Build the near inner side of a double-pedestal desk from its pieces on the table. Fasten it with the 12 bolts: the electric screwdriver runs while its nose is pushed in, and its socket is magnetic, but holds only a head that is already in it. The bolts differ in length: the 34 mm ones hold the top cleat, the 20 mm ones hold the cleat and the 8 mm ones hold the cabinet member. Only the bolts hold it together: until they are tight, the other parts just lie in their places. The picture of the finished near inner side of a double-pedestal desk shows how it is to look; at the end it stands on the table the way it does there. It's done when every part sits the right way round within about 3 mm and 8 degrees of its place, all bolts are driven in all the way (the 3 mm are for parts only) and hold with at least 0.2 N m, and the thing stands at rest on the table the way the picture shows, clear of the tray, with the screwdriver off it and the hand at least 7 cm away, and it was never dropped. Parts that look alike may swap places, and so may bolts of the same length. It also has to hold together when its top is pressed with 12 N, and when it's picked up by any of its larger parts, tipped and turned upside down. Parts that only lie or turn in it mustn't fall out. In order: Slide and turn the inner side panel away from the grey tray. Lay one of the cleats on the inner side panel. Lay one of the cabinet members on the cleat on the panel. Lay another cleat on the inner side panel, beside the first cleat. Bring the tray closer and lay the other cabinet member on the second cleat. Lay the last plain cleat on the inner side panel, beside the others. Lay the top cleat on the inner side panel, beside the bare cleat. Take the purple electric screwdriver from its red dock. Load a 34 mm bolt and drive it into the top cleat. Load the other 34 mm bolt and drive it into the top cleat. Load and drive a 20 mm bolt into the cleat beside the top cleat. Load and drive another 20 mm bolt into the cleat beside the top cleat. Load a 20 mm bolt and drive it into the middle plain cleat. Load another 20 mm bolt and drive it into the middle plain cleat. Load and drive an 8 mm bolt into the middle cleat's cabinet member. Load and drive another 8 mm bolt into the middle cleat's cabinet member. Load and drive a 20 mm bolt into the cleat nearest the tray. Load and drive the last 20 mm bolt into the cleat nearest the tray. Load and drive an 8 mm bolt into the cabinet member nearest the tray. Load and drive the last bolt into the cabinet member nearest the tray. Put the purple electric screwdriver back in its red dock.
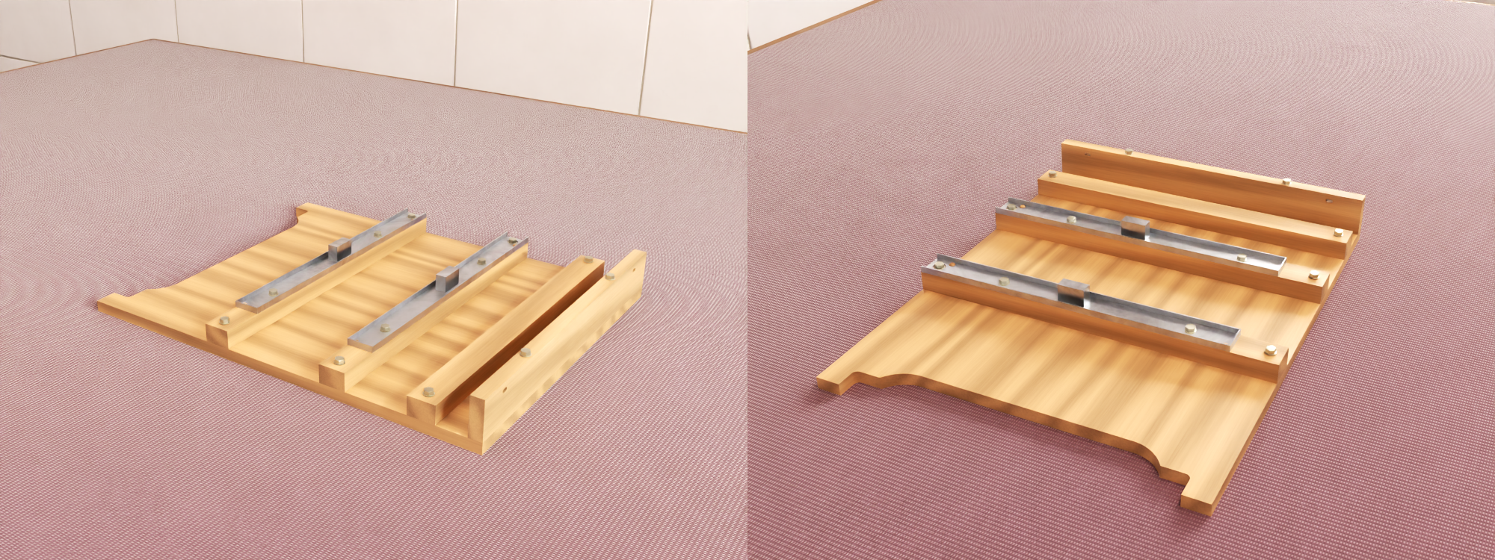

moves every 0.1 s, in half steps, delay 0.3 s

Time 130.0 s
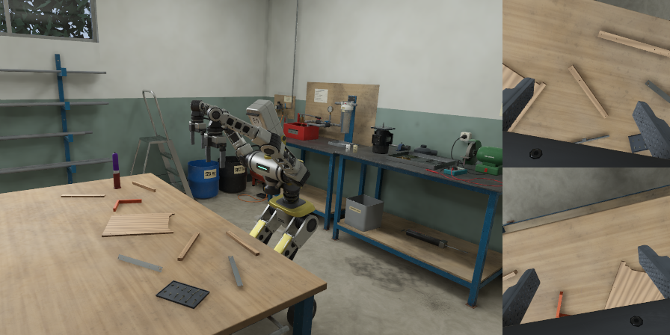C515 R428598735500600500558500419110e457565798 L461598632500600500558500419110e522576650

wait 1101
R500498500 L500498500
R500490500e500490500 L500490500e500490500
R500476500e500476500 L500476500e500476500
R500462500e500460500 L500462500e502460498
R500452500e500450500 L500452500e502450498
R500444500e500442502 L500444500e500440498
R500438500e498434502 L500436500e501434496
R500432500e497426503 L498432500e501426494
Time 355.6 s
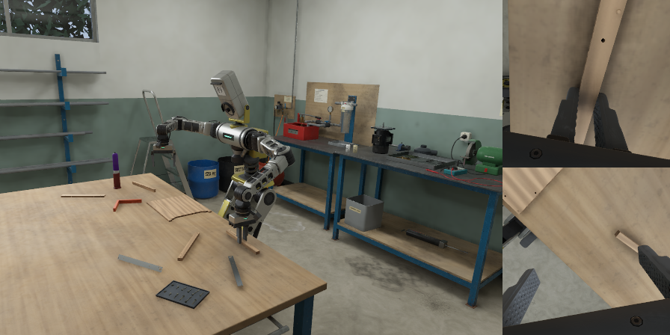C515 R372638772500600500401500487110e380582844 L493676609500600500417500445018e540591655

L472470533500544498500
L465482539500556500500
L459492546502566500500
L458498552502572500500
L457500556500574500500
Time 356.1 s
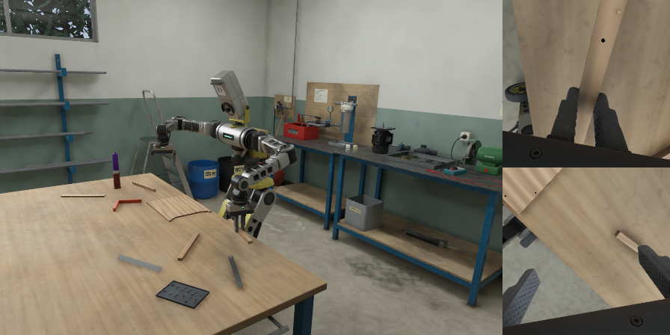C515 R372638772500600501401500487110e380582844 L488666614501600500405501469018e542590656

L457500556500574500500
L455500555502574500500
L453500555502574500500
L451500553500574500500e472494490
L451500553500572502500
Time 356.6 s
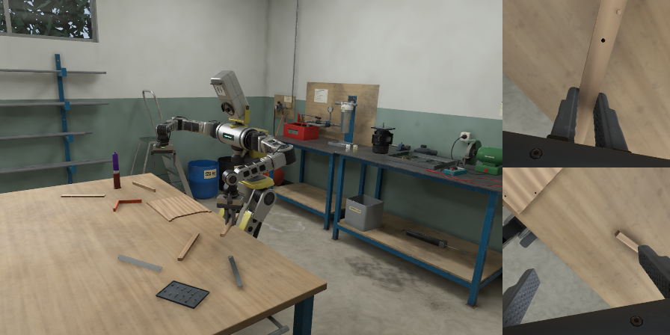C515 R372638772500600500401500487110e380582844 L477665628501600500406501535018e539590655

L452498551500572502500
L456500552500574500500
L456500552500574500500
L456502552502574500500e457498490
L453502553500574500500
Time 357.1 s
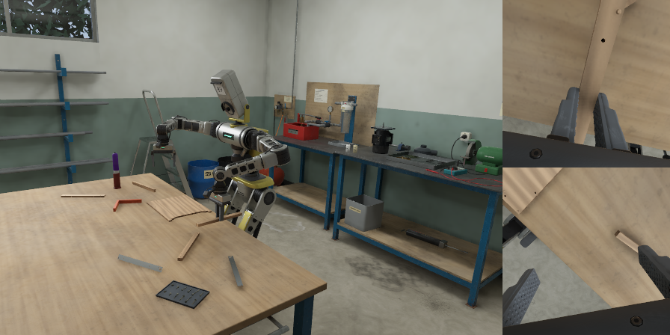C515 R372638772500600501401500486110e380582844 L464665642500600500450500587018e531590652

L451500553500574500500
L453500555500574500500
L455500553500574500500
L455500553500574500500e445496498
L455500553502574500500
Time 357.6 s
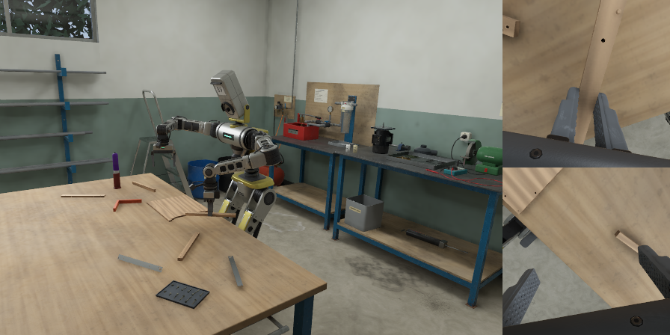C515 R372638772500600500401500486110e380582844 L451665656500600500517500599018e519590650

L453498553500574500500
L456500552500574500500
L456500552500574500500
L456500552502574500500
L453498553500574500500e440496513
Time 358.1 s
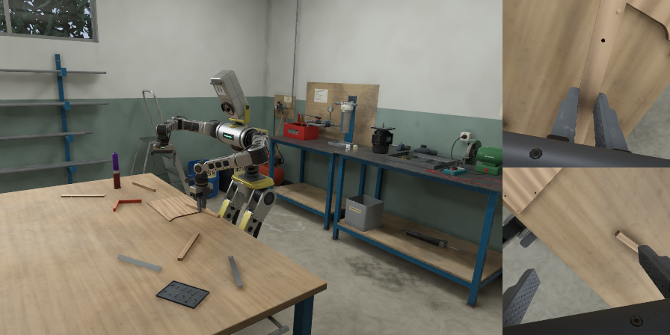C515 R372638772500600501401500487110e380582844 L439665671500600499576500565018e504590651

L455498553500574502500
L455498553500574502500
L455500553500574500500
L453500553500574500500
L455500553500572500500
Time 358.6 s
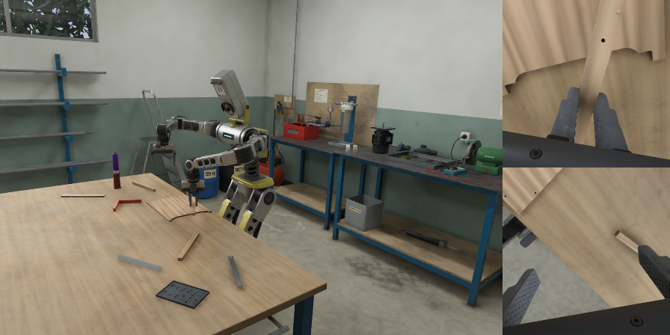C515 R372638772500600501401500486110e380582844 L427665685500600500600500502018e488590655

L456502552500570500500
L461504547500564500500
L467510538500554500500
L475516527500542502500
L485524519502530500500
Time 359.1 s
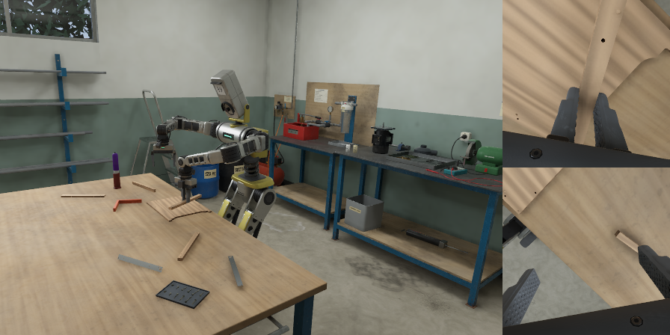C515 R372638772500600501401500486110e380582844 L416665698500600500583500444018e475591661

L491528512502516500500
L495528505500506500500
L498522502
L500514500
L500506500e498496502
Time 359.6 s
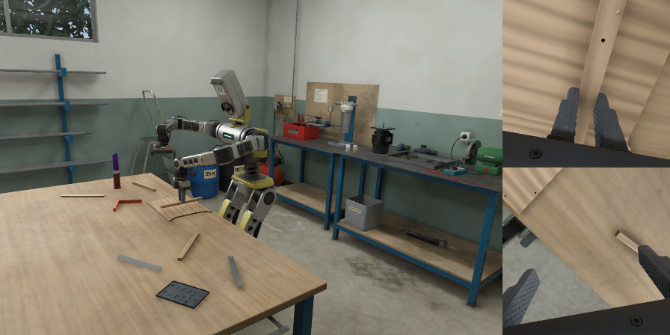C515 R372638772500600501401500486110e380582844 L410671705500600500559500419018e467595666

hold
L500500500
hold
hold
hold
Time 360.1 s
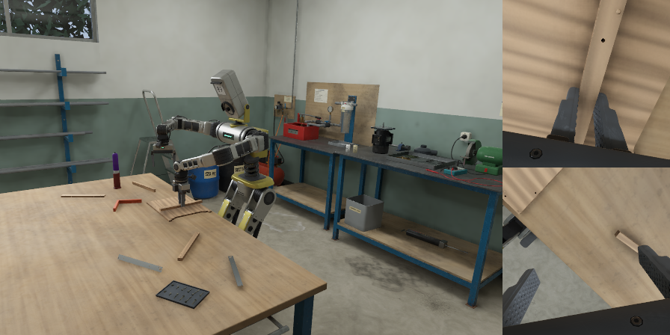C515 R372638772500600500401500487110e380581844 L410674705500600500558500419018e467596667

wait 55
L500502500
L498506500
L498508500
L498510502
L500510502
L500506500
L500504500
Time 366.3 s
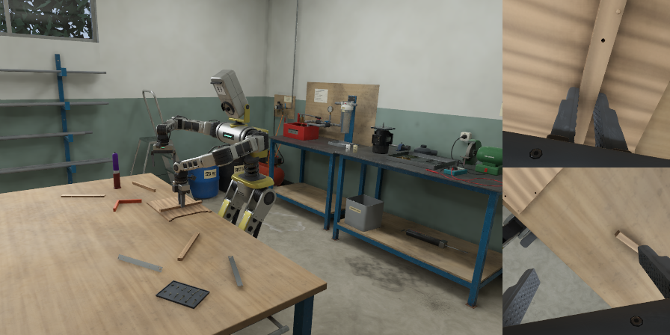C515 R372638772500600500401500487110e380581844 L410675705500600500559500419018e467596667

hold
L500502500
L500502500
L500504500
L500504500
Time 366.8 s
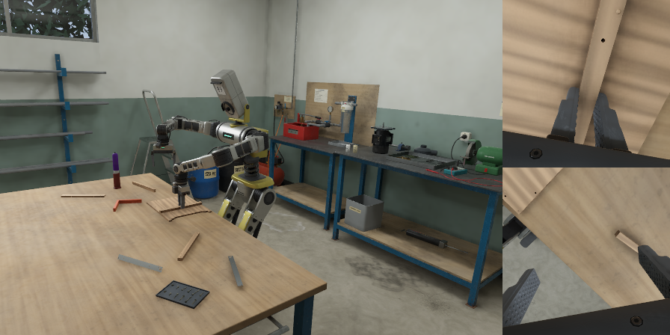C515 R372638772500600500401500486110e380581844 L410677705500600500558500419018e466597667

L500504500
L500506500
L500510500
L500512500
L500514498
L498500500
hold
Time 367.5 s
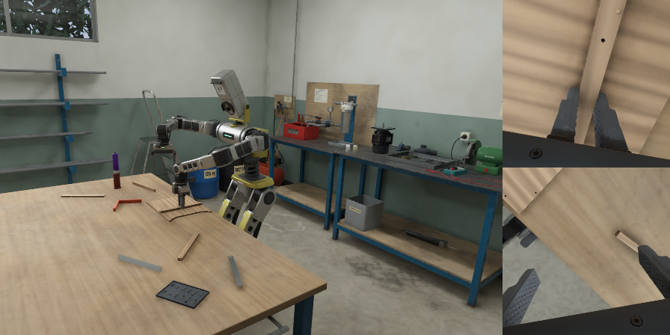C515 R372638772500600500401500486110e380581844 L409677705500600500558500419018e466597668

hold
L500502500
hold
hold
hold
hold
